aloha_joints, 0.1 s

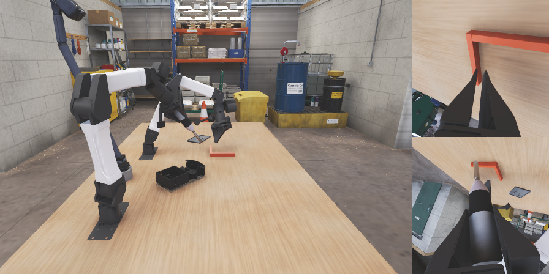R joints 64 -8 94 44 102 -25, 273 20 257, 51 58 -63, -86 27 -44, 36. L joints -9 25 87 64 61 -24, 426 293 74, 15 -46 -87, 30 86 -41, 10. Camera 368 -1014 498, 0 96 -30, 100 -1 -1
[-0.164, 0.440, 1.515, 1.110, 1.068, -0.415, 0.13, 1.123, -0.132, 1.647, 0.761, 1.782, -0.429, 0.48]

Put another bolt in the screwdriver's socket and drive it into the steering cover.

[-0.230, 0.464, 1.470, 1.133, 1.135, -0.488, 0.13, 1.153, -0.207, 1.762, 0.645, 1.824, -0.498, 0.35]
